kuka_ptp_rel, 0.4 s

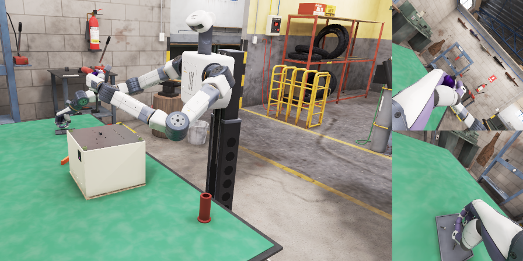R joints 53 39 -51 50 36 -48 57, 727 -459 21, 14 13 -98, 77 -63 3, 0, tips 18 40 106, 19 52 108, 7 43 68, -10 41 61, -21 40 55. L joints 56 23 -48 86 131 -39 21, 559 -75 398, -50 -86 9, -86 49 -11, 0, tips 36 -63 103, 20 -37 69, 5 -36 69, -9 -32 65, -22 -30 62. Torso joints 679. Base. Camera 834 1456 655, -44 -84 -32, -89 45 5

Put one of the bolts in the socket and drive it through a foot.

R: PTP_REL {A1 0.12, A2 -1.22, A3 -0.02, A4 -2.65, A5 0.02, A6 1.56, A7 -0.84}
